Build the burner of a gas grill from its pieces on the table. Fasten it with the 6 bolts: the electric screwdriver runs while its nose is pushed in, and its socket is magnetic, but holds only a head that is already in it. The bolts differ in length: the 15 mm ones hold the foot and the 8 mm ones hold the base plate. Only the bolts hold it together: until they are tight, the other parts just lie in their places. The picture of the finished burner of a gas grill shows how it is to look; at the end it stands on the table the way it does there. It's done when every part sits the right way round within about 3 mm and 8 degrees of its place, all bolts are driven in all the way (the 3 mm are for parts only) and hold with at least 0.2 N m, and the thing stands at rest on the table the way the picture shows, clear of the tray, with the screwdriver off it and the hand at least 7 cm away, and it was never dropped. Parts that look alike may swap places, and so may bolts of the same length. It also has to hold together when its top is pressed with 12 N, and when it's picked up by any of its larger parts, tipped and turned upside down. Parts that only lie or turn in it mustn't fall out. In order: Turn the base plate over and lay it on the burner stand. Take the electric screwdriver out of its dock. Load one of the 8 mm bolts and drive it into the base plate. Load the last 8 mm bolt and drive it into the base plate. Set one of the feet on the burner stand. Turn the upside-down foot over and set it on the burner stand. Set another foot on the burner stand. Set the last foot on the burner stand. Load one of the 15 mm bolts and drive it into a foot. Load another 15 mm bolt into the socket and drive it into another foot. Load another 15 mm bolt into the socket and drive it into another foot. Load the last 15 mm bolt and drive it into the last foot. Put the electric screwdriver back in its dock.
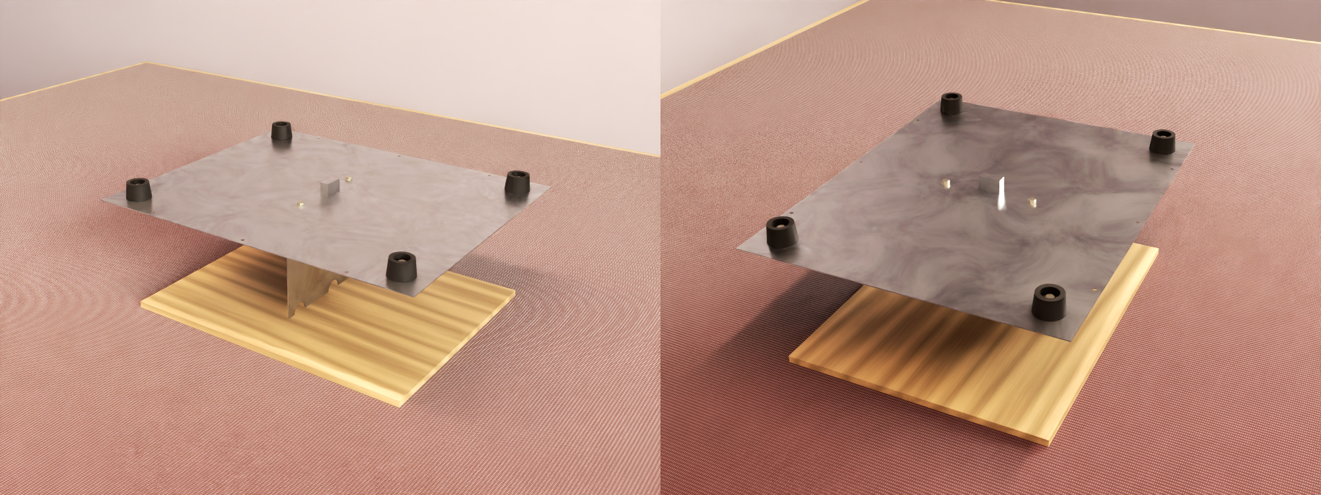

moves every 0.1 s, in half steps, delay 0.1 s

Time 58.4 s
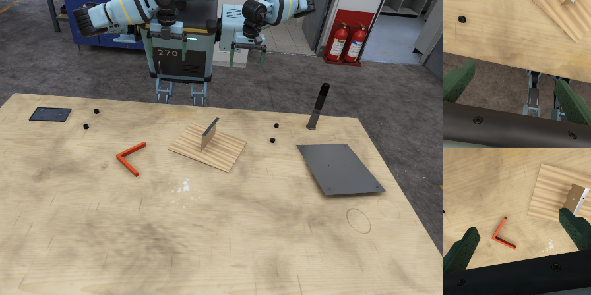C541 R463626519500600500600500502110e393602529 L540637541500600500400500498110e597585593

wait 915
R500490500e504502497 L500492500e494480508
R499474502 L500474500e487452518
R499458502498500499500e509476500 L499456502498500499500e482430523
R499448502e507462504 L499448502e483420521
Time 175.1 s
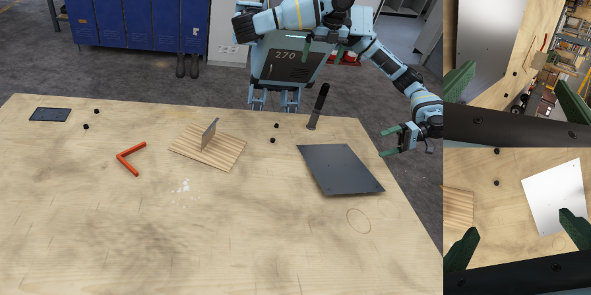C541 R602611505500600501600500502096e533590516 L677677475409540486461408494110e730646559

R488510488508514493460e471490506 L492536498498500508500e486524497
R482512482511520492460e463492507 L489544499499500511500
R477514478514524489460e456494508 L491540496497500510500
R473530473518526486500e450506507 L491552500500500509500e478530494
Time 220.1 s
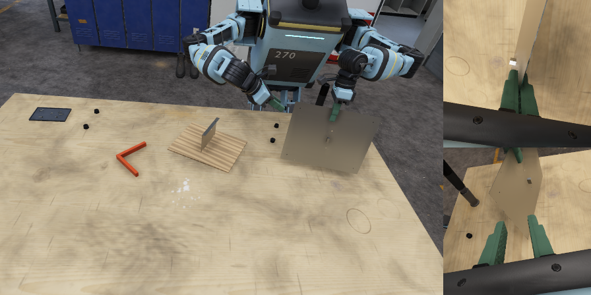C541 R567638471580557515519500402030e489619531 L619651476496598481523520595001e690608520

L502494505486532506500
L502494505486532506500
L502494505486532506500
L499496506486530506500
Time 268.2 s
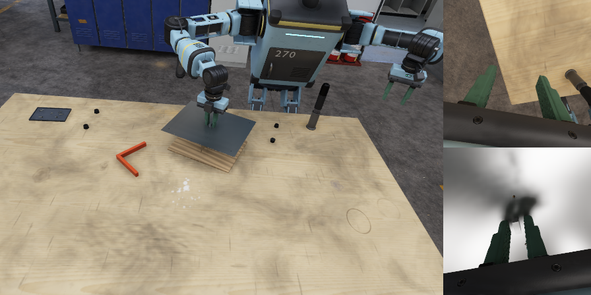C541 R508681493500600499592500460024e466614557 L679637495500600500409500541056e731600549

hold
R500498500
R500494500
R500488500
R499480502
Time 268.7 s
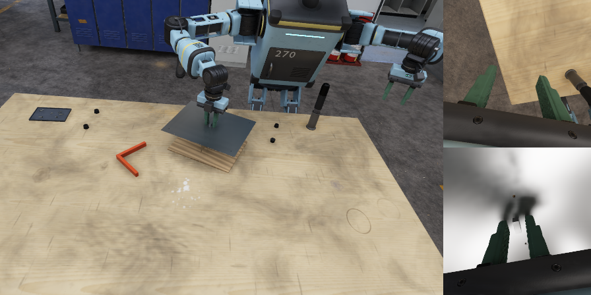C541 R508681493500600500592500460024e466614557 L679637495500600500409500541056e731600549

R495472502
R490468502
R477468506
R461472512
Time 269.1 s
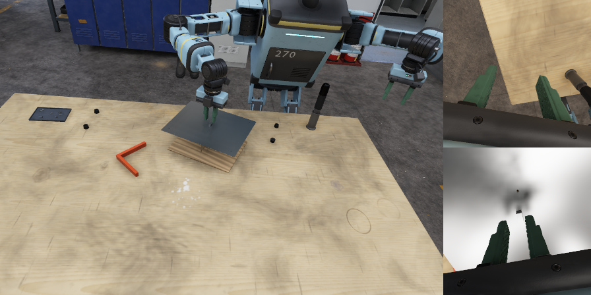C541 R506674493500600499592500460024e465612559 L679637495500600500409500541056e731600549

R440476518
R426480520
R425484521
R436488518
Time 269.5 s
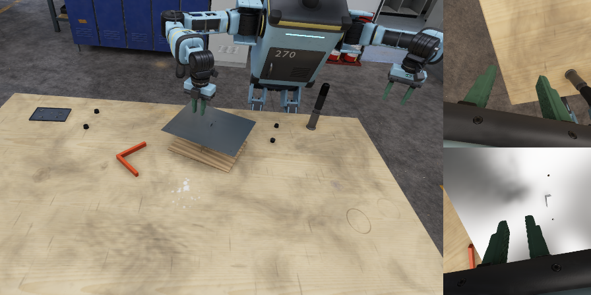C541 R493670497500600500592500460024e462611566 L679637495500600500409500541056e731600549

R452492512
R470494507502500501500
R484498506
hold
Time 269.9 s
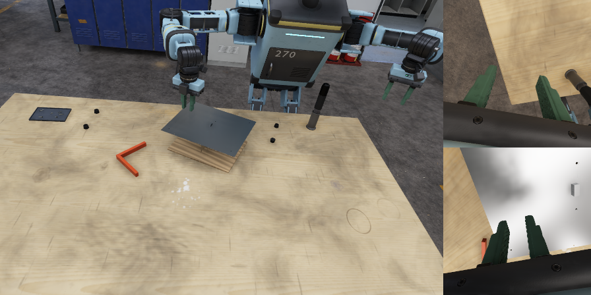C541 R484668499500600500592500460024e460611573 L679637495500600500409500541056e731600549

R500500500
hold
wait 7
B500498500
B499496500
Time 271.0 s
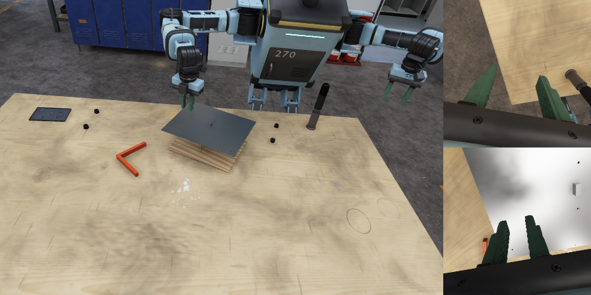C541 R484668499500600500592500460024e460611573 L679637495500600500409500541056e731600549

B498493500
B498490500
B497487500
B496484500
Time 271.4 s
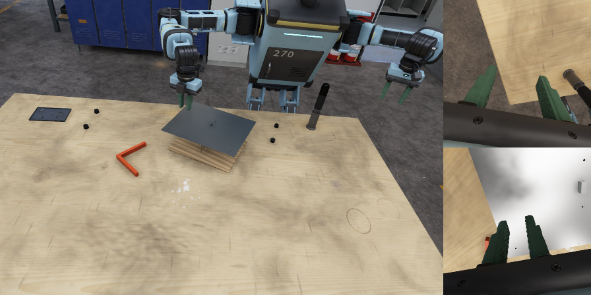C541 R481668500500600500592500460024e457611573 L677637495500600500409500541056e728600550

B496482500
B496480500
B495477500
B494475500
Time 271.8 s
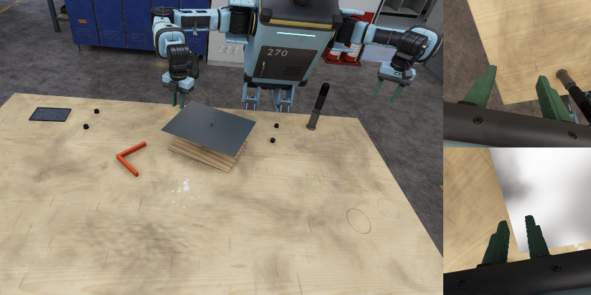C541 R472668502500600500592500460024e447611575 L668637497500600500409500541056e718600552

B494473500
B494471500
B493469500
B492468499
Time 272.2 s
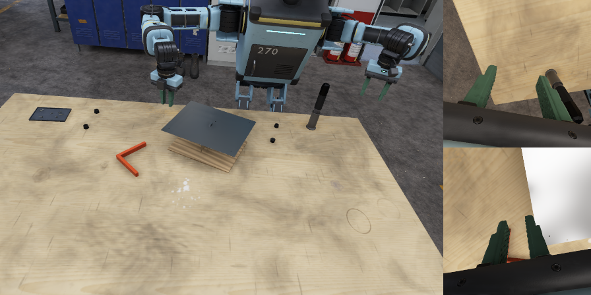C541 R462668504500600500592500460024e437611577 L657637499500600500409500541056e709600554

B492466499
B492464500
B492463500
B492462500
